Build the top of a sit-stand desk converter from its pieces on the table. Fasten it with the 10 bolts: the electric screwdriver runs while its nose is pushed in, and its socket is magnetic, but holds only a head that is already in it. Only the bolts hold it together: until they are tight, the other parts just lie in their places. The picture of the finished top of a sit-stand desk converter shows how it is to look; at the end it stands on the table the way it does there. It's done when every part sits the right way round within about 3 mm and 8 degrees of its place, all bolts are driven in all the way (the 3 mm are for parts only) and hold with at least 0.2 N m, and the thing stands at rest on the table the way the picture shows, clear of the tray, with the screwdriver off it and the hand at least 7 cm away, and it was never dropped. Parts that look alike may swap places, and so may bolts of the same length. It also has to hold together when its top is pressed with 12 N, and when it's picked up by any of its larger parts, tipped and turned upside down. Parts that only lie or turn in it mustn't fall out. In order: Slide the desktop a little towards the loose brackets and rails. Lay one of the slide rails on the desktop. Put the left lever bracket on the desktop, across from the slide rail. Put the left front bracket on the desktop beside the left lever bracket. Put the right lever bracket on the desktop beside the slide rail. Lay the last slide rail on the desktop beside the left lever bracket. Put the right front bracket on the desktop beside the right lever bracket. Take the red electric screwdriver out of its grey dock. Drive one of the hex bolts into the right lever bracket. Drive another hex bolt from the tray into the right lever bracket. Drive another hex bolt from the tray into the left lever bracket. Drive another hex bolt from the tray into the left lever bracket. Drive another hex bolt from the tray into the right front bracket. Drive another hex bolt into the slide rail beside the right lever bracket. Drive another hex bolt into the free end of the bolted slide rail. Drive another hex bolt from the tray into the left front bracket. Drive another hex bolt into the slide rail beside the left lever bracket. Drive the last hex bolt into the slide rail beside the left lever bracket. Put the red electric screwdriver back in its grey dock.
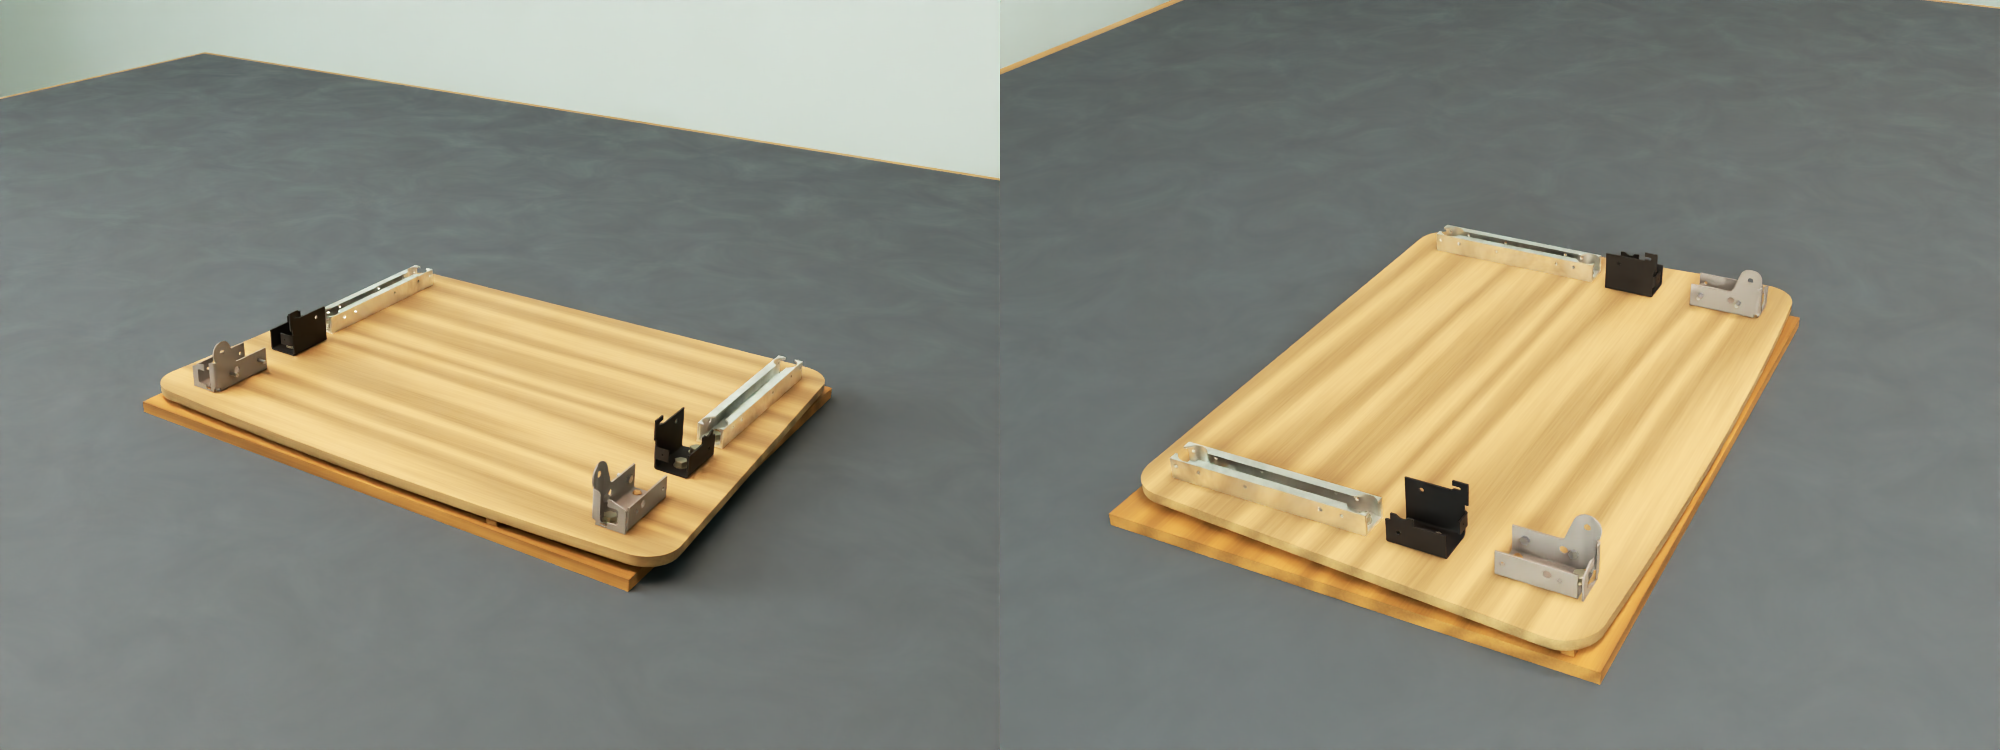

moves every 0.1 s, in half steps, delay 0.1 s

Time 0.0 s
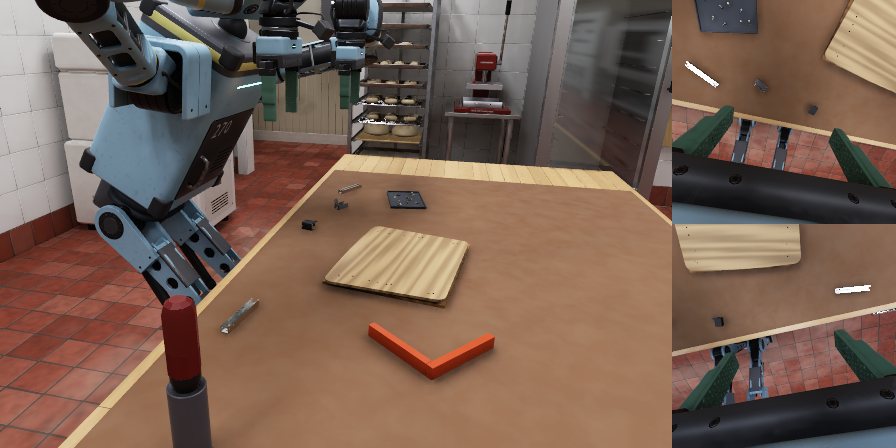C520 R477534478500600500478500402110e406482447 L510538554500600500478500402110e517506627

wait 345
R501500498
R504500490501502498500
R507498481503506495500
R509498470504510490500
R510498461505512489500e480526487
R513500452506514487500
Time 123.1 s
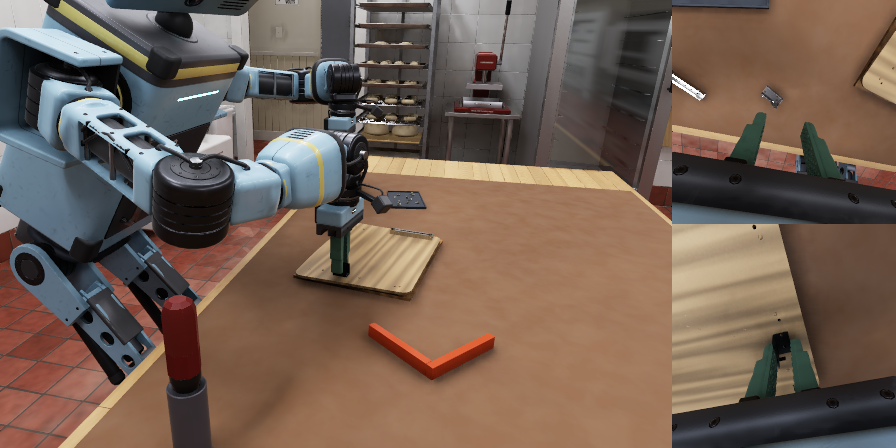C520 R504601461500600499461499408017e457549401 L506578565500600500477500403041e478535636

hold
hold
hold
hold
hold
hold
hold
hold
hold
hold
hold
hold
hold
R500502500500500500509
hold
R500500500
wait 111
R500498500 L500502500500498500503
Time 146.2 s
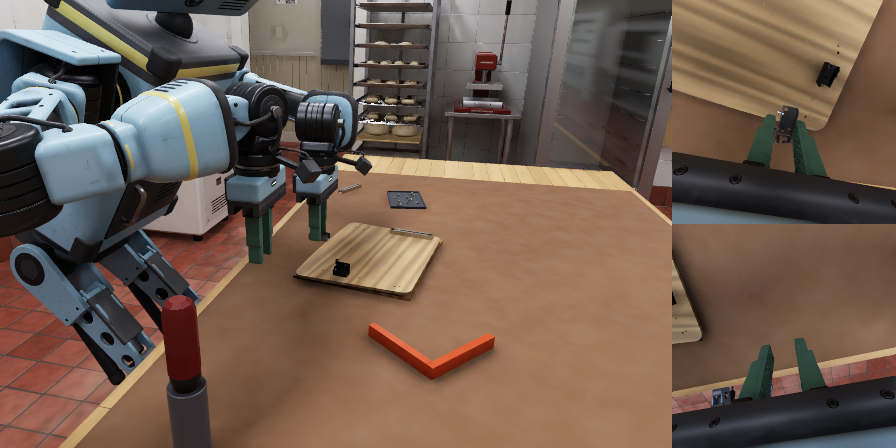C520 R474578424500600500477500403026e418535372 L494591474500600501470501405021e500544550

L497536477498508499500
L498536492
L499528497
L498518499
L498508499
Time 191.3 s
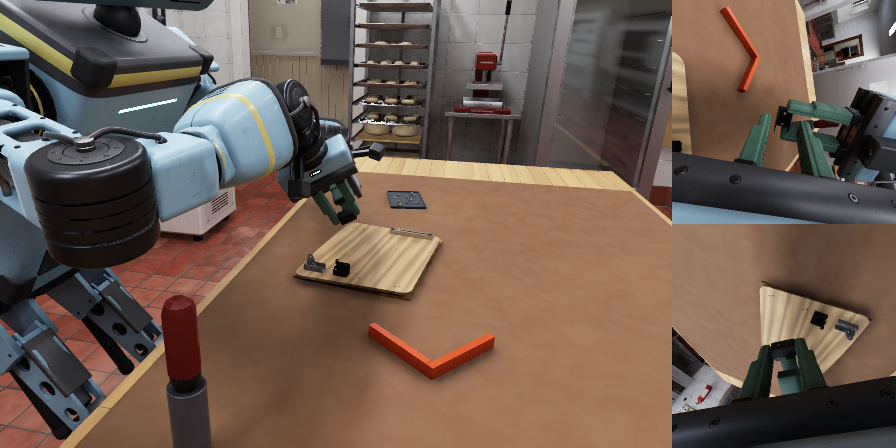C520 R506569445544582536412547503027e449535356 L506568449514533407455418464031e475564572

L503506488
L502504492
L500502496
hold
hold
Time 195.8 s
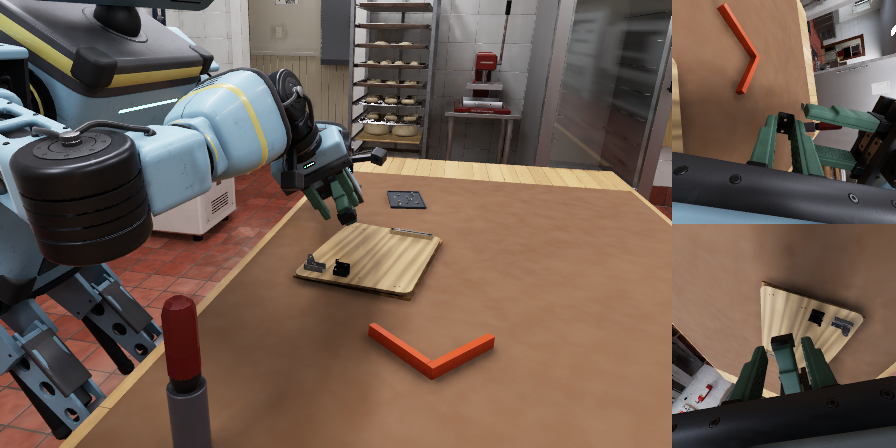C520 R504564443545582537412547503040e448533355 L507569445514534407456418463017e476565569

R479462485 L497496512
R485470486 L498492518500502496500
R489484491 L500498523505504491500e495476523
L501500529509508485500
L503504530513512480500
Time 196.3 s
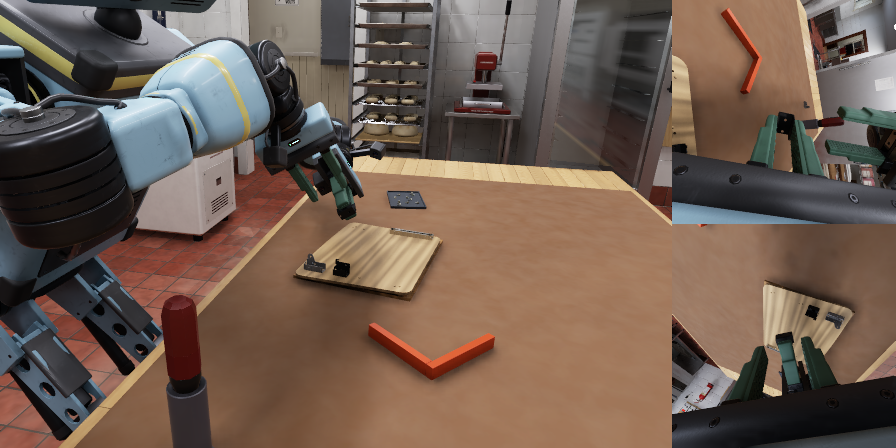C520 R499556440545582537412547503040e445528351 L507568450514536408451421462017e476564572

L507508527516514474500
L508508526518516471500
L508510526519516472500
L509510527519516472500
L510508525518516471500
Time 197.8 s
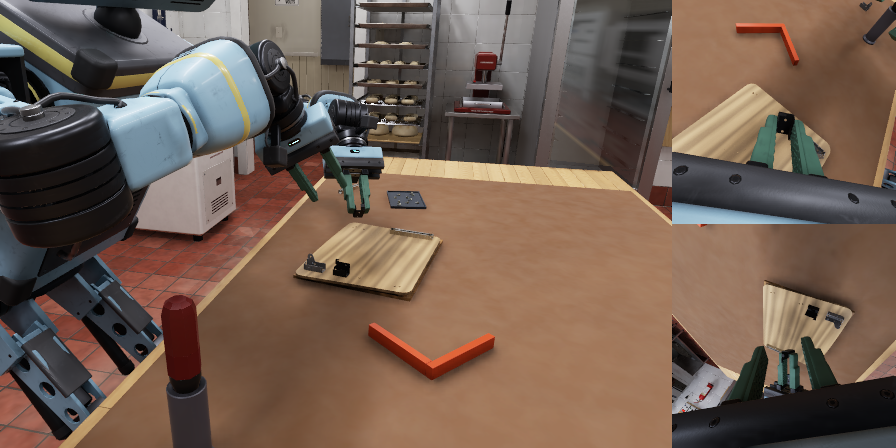C520 R499557440544582537412547503040e445528351 L513576472510568427401498484017e476549581

L509508527518522478500
L508510526516524477500
L508510526516526477500
L509510527517526480500
L509508527516528482500
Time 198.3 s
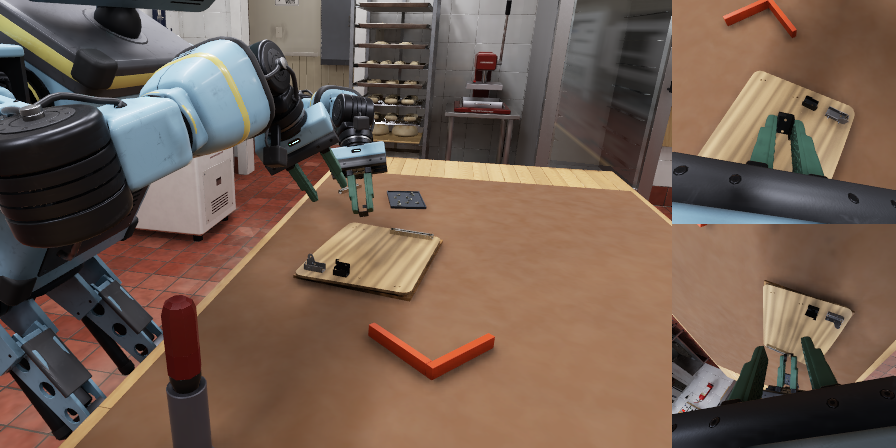C520 R499557440544582537412547503040e445528351 L516578479509577437402519509017e477546582

L508508526515528483500
L508508526517528484500e503484502
L508508526518528483500
L508508526516528482500
L507510527516528482500
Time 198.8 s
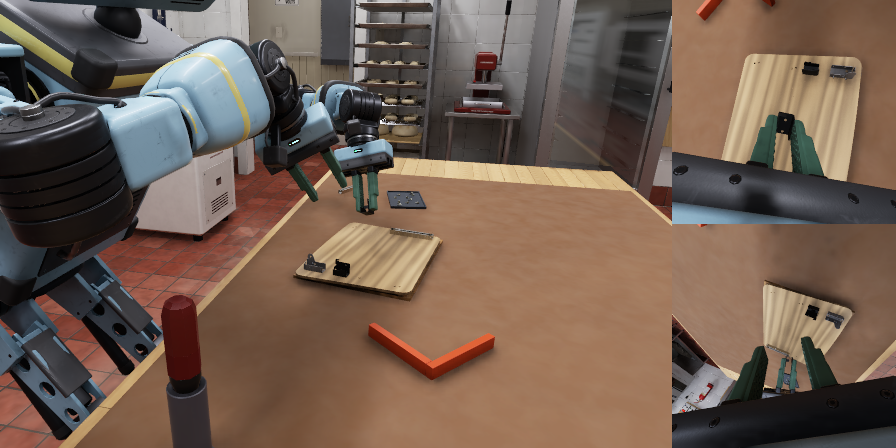C520 R499557440544582537412547503040e445528351 L518580486507585447413531539017e477543582

L508508529515530483500
L509508527516530486500
L509508524516530489500
L508508526516532489500
L507508527515532488500
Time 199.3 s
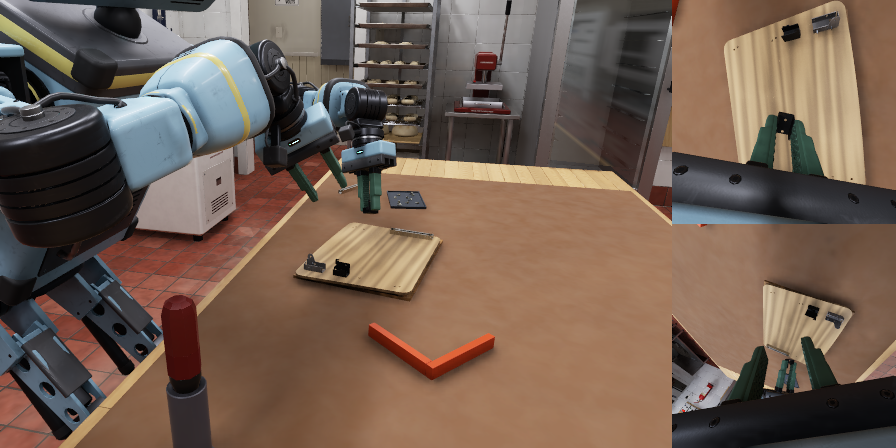C520 R499557440544582537412547503040e445528351 L520583493505591458433534566017e478541582

L508508526513532489500
L510508525515532491500
L510508525516532489500
L509508527515532491500
L508508529515532491500
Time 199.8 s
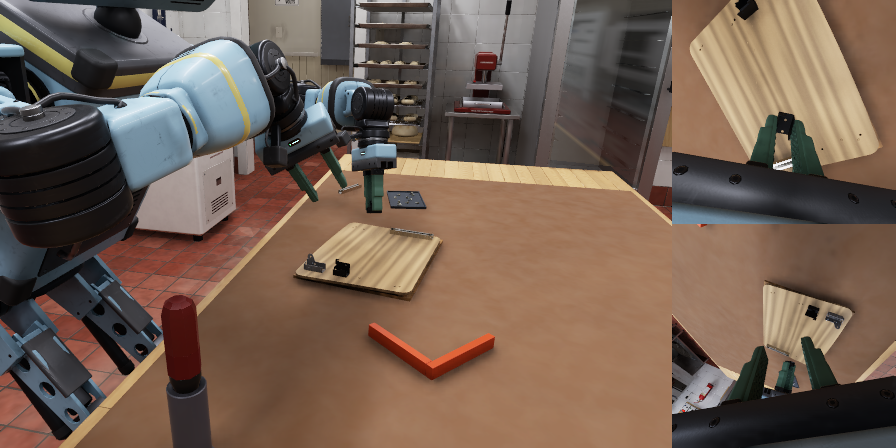C520 R499557440544582537412547503040e445528351 L523585501503596471464528589017e479540581

L508506529514534492500e502488501
L508506529513534494500
L509506527515534495500
L508508526514534497500
L509506524513534498500
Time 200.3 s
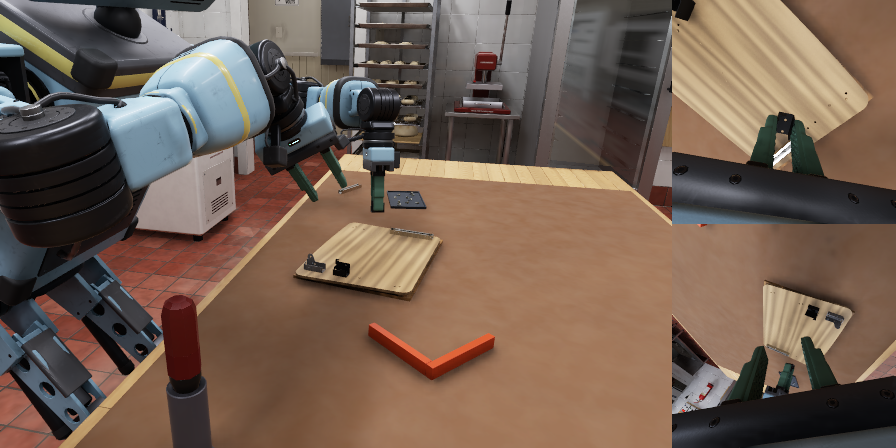C520 R499557440544582537412547503040e445528351 L525587508502598482493518598017e480538581

L508506526514534497500
L507506527514534497500
L508508529513532498500
L508512526513530498500
L506516520511526497500
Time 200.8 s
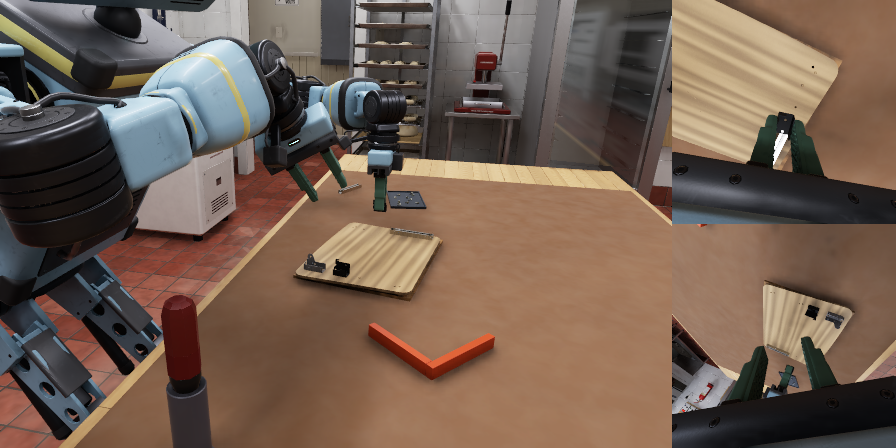C520 R499557440544582537412547503040e445528351 L527589516500600496527504596017e480537580

L505520515508520498500
L502520508504512500500
L500518504
L499512502
L500506500501500498500
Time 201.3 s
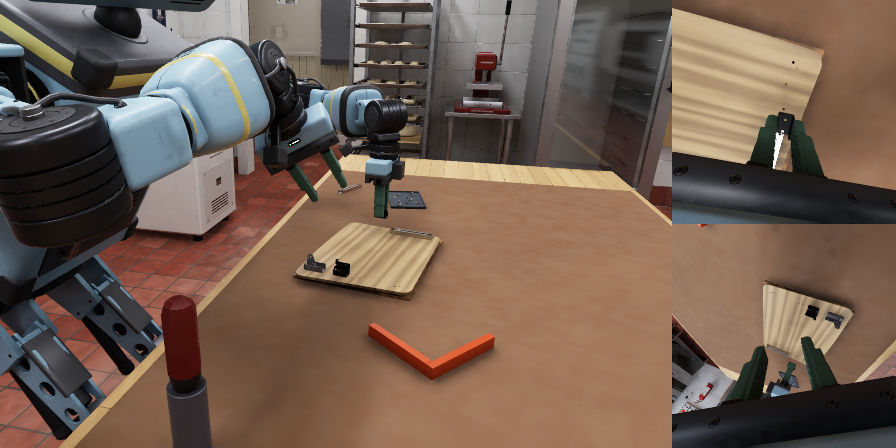C520 R499557440544582537412547503040e445528351 L528594519500600500537500593017e481539580

hold
hold
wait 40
L501504498500502500500
L501508498
L499514497
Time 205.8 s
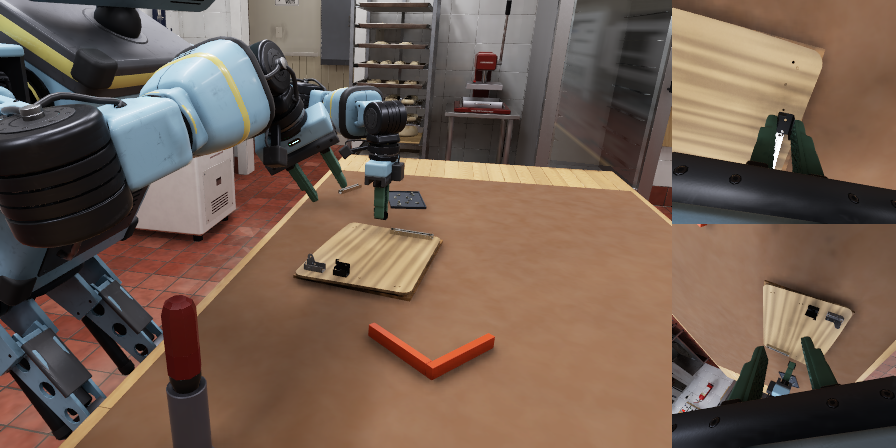C520 R499557440544582537412547503040e445528351 L528595518501600500538500593017e481539579

L499518497500502500500
L499522497e502502497
L501522498
L501514498
L499510502
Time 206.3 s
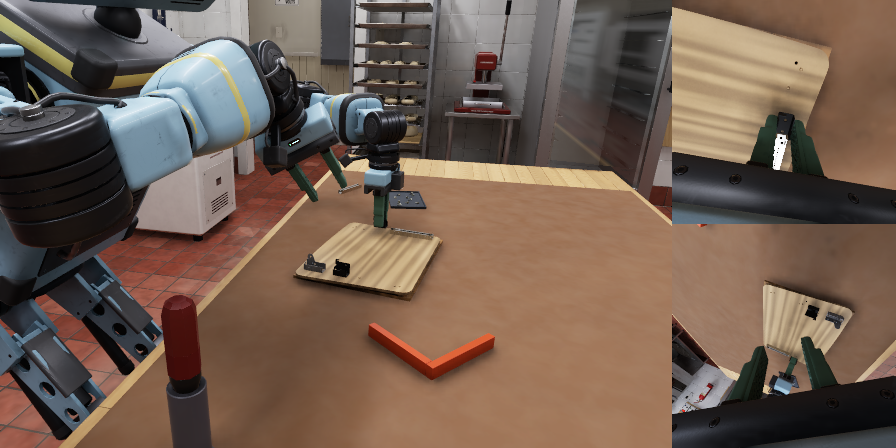C520 R499557440544582537412547503040e445528351 L528599518501600500539500592017e481540579

hold
hold
hold
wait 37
L500502500
L500504500497500501500
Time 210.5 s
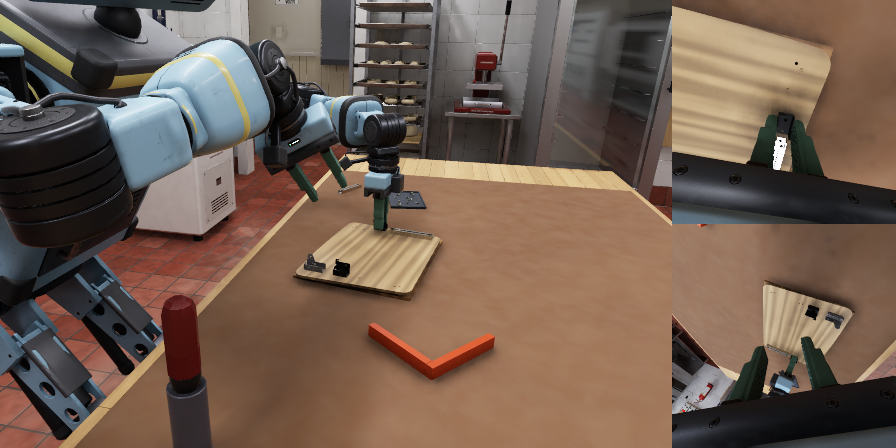C520 R499557440544582537412547503040e445528351 L528601518501600500539500592017e481541579

L500506500
L500506500497498501500
L500506500
L500504500498500499500
L500504500
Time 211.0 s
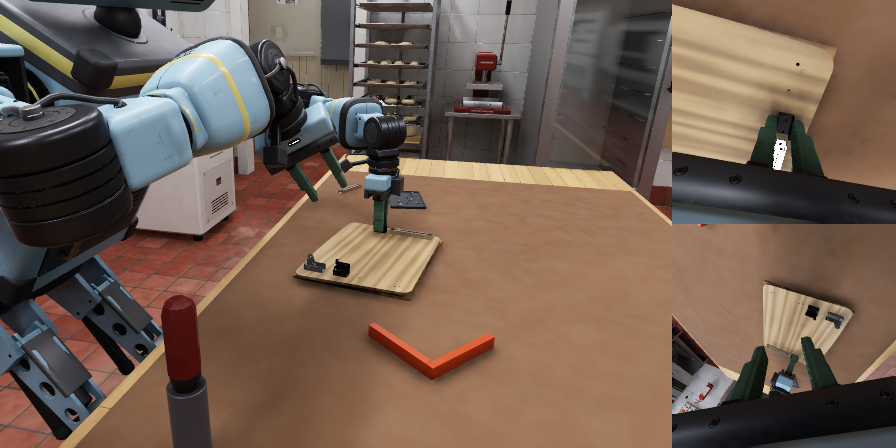C520 R499557440544582537412547503040e445528351 L528602518501600498538502592017e480541580

hold
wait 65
L500504500500500500509
hold
hold
hold
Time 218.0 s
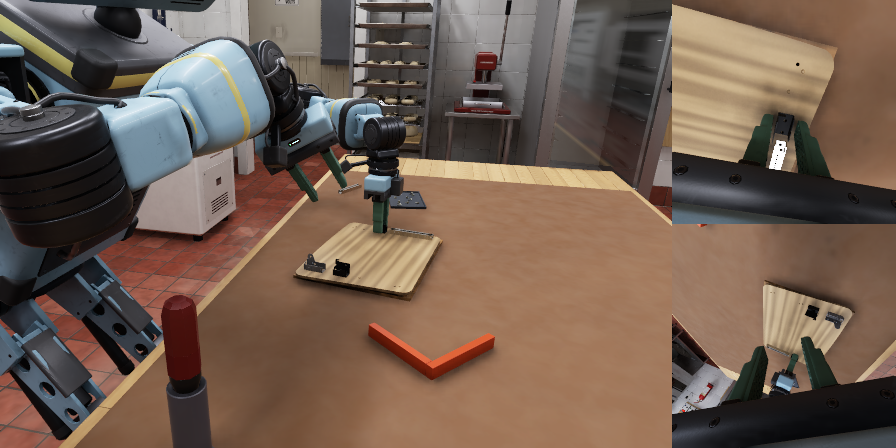C520 R499557440544582537412547503040e445528351 L528603518501600498538502592026e480542580

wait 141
L500498500
L500494500
L500484500
L499472502
L499460509500498500500
L500452516500494500505
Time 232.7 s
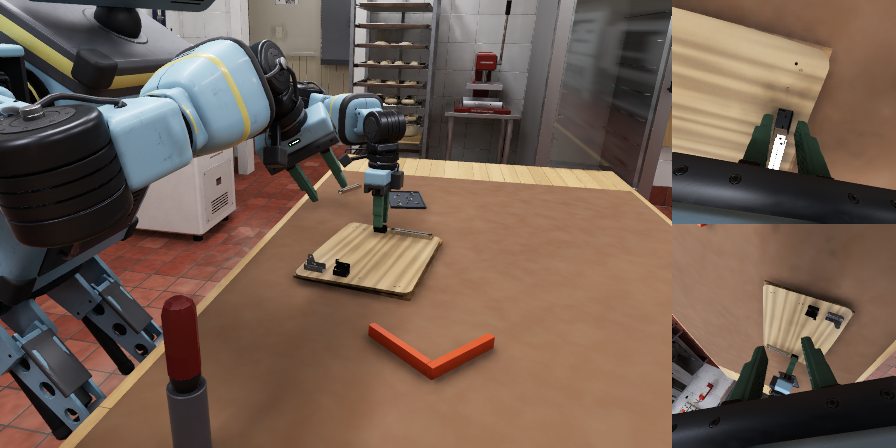C520 R499557440544582537412547503040e445528351 L528598518501600498538502592026e480540580

L495454532500488500500
L490464550500480500500
L489478568501474503500
L487490583501468503500
L484496591502464501500
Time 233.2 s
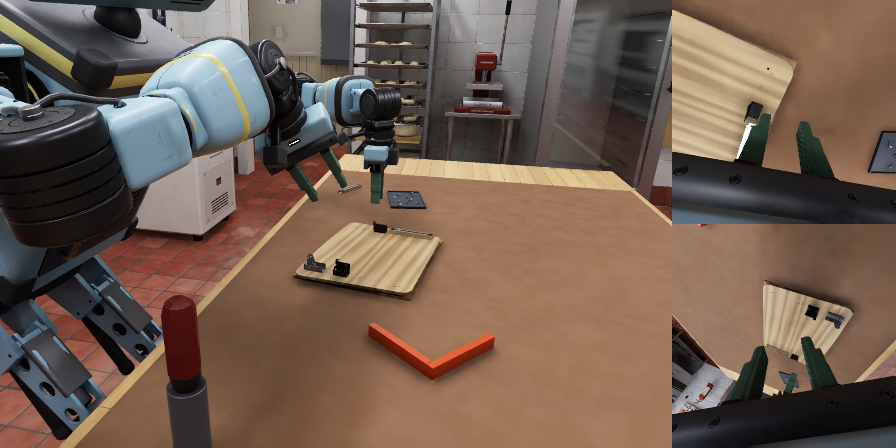C520 R499557440544582537412547503040e445528351 L526588531500600498521502598031e474536588

L484498596502462501500
L485500597502462501500
L488502593500464500500
L489500594500464500500
L487500598502462501500
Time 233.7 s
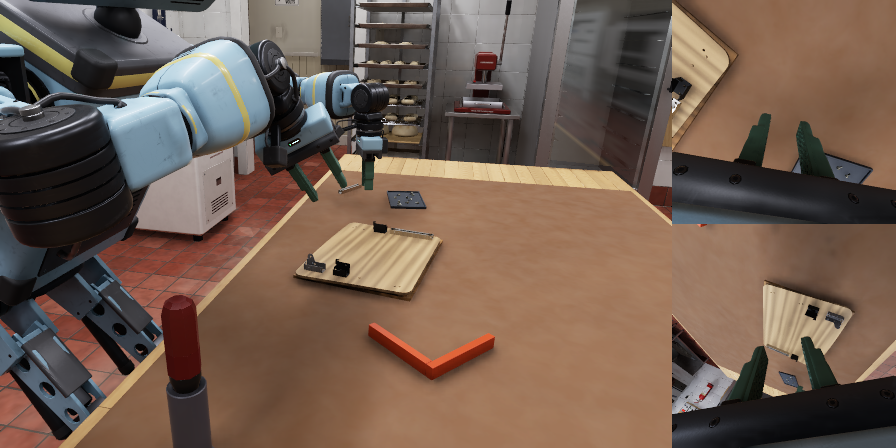C520 R499557440544582537412547503040e445528351 L522588557501600499486501599031e459533601

L486502599502462501500
L487502598500464500500
L486500595500464500500
L485496597502462501500
L484496598502462501500
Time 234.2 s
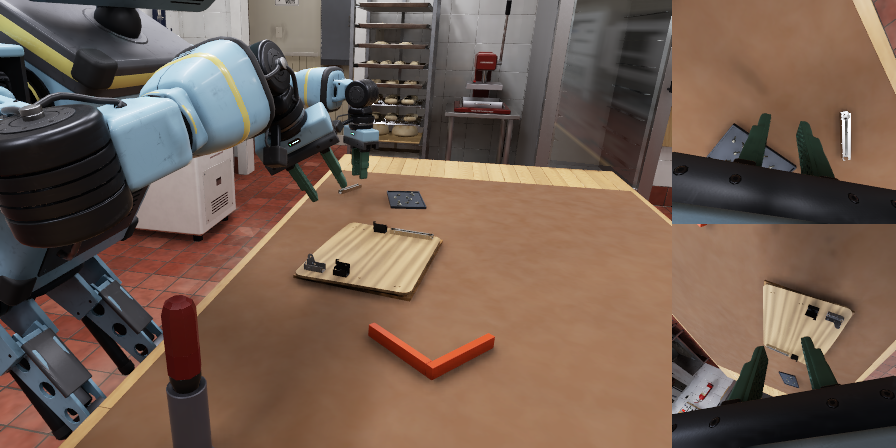C520 R499557440544582537412547503040e445528351 L518588584501600499452501588031e446529609

L484498598502464501500
L485504589502466501500
L485512578501470498500
L488520561501476498500
L494526541502484501500
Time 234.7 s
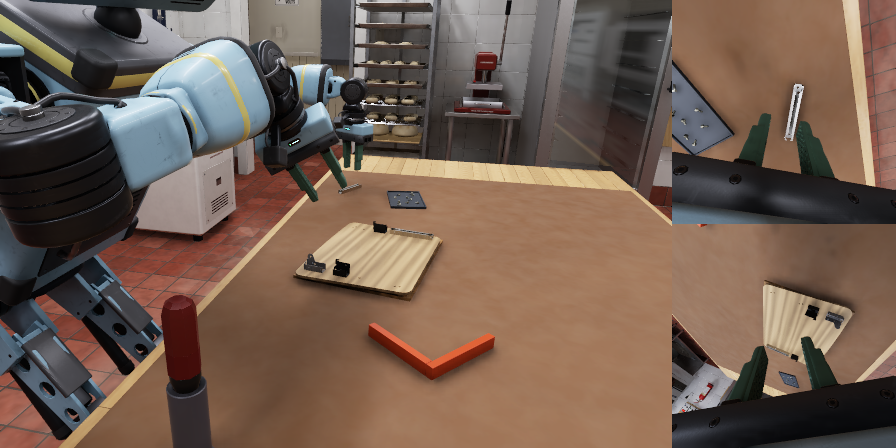C520 R499557440544582537412547503040e445528351 L514590608501600500427500568031e438526612

L496530521502492501500
L500528507
L502518501
hold
hold
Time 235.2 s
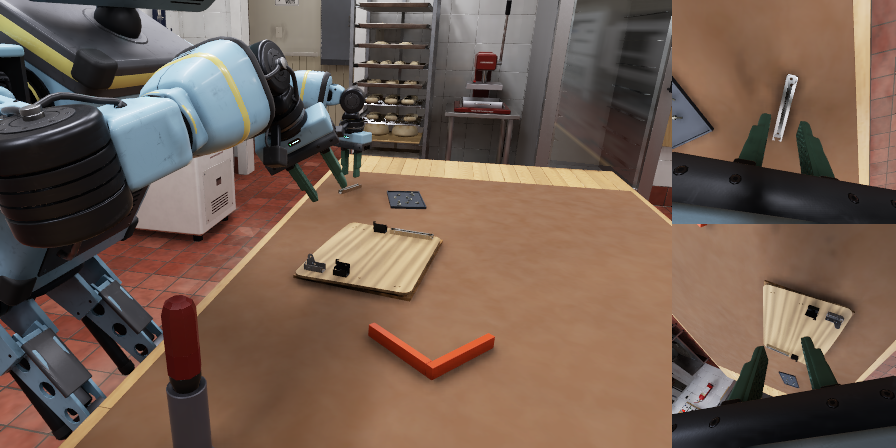C520 R499557440544582537412547503040e445528351 L513596612500600501423499564031e438527612

hold
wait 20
L500504500
L500510500498500499500
L498518499
L498524499498498499500
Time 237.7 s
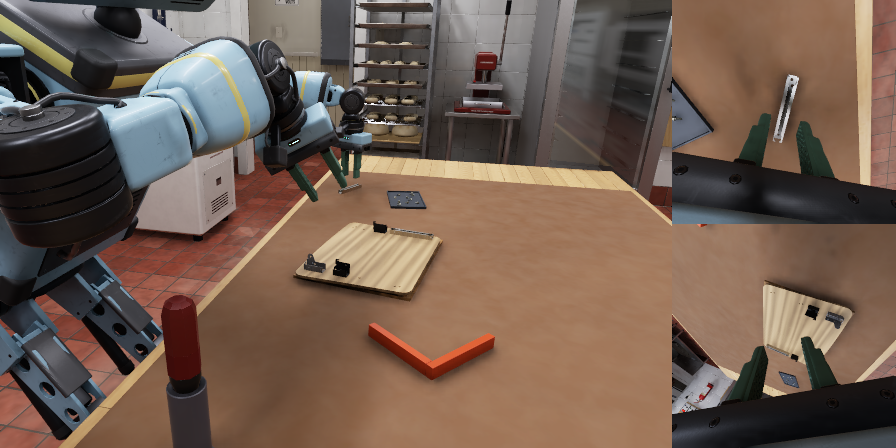C520 R499557440544582537412547503040e445528351 L514597612500600500423500564031e438527612

L501530498
L501532498498500499500
L501526498
L500522500
L499514502
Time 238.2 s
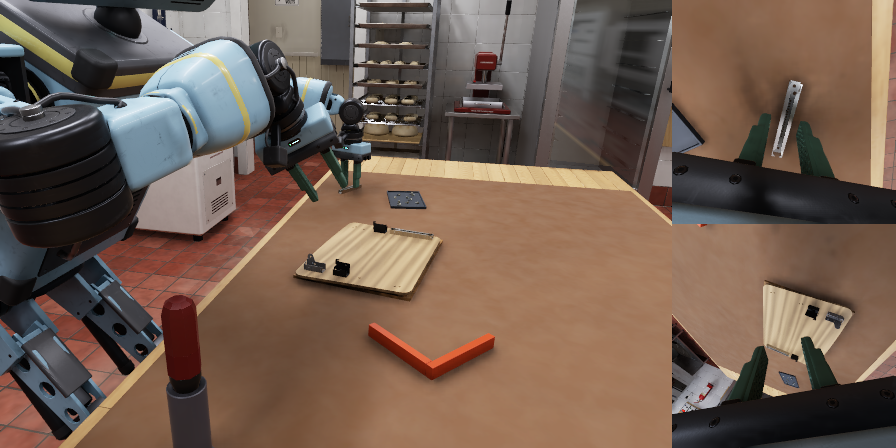C520 R499557440544582537412547503040e445528351 L514605612501600499423502564031e439528612

L499508502
hold
hold
L501500498500500500497
hold
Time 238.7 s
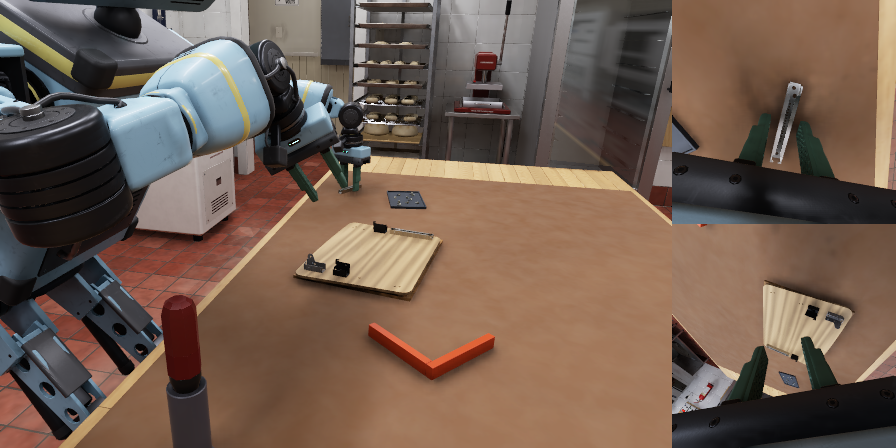C520 R499557440544582537412547503040e445528351 L513607612501600499423502564031e439529612

L500500500500500500497
L500500500500500500497
L500500500500500500497
L500500500500500500497
L500500500500500500497
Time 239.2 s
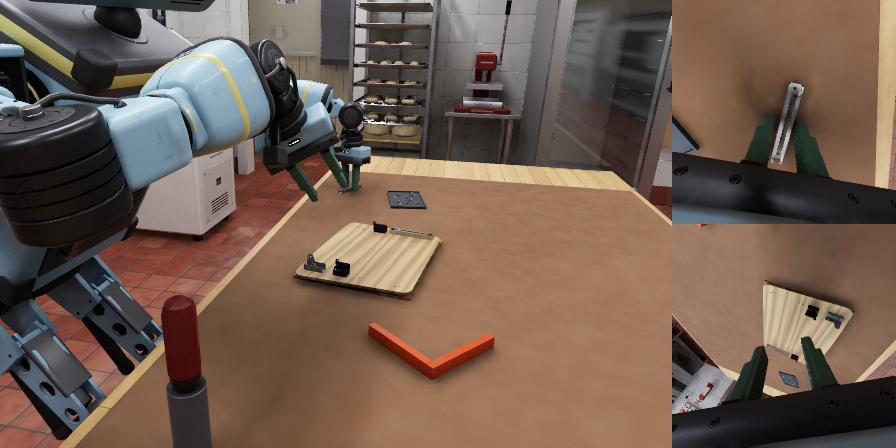C520 R499557440544582537412547503040e445528351 L513607612501600499423502564024e439529612

L500500500500500500497
L500500500500500500497
L500500500500500500497
L500500500500500500497
L500500500500500500497
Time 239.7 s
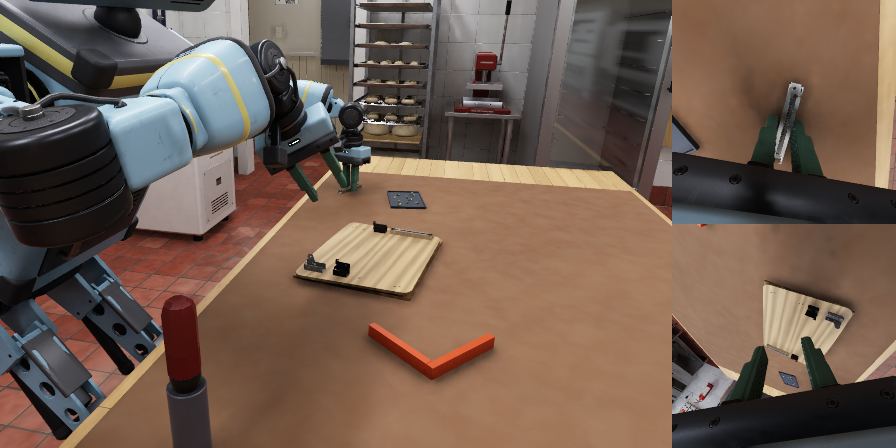C520 R499557440544582537412547503040e445528351 L513607612501600499423502564016e439529612

L500500500500500500497
L500500500500500500497
hold
L499500502500500500497
L499500502500500500497
L500500500
L500500500500500500497
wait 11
R498500496498498499500 L500498500
R494500491496496500500 L500494500
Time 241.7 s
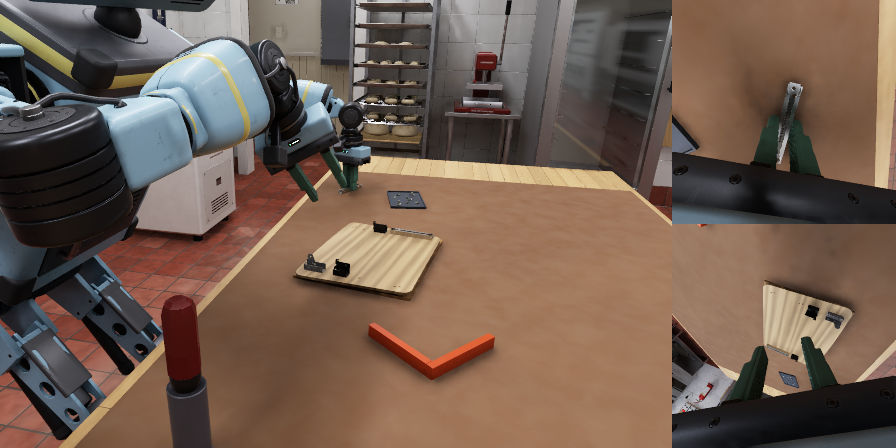C520 R499557440544582536412547502040e445528351 L513606612501600499423502564013e439529612

R489502484492490502500 L500484500
R482504475487482502500 L498472499
R479504466483476501500 L500460493
R474506458480472502500 L500450484500504500500
R471508456479470504500 L500454465500508500500
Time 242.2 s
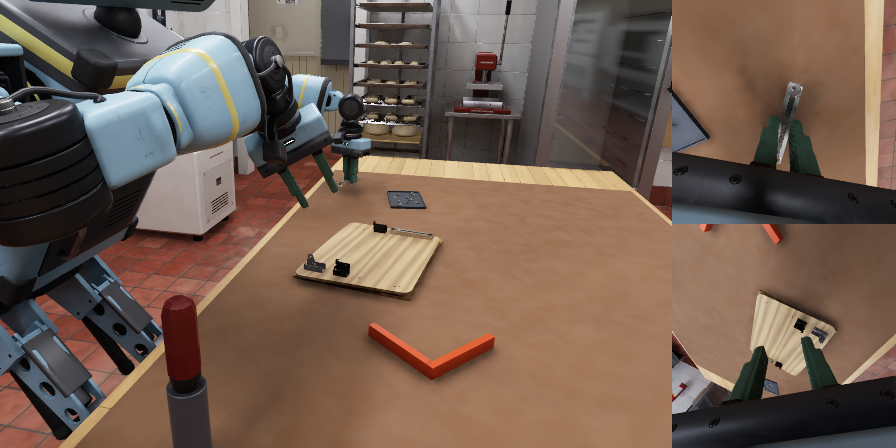C520 R495558433538586533412545484040e442526348 L513599611501600499423502564013e438527612

R470508453479470504500 L501464444500512500500
R472506454479470504500 L502478424500518500500
R471506456479470504500 L505490407500522500500
R469506455479470504500e477486484 L505496400502524501500
R470508453479468504500 L506496398500524500500
